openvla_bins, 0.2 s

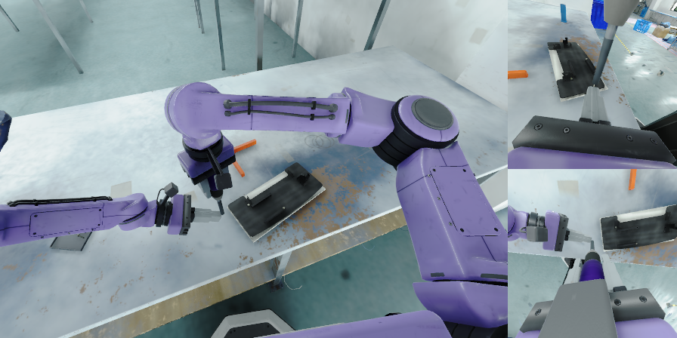R -88 37 506, 0 60 80, 79 -49 37, 37. L -106 133 625, 91 14 39, 14 77 -62, 0. Base. Camera 658, 0 -62 -78

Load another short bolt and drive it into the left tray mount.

129 125 123 129 126 130 2 128 128 128 128 128 128 0 128 128 128
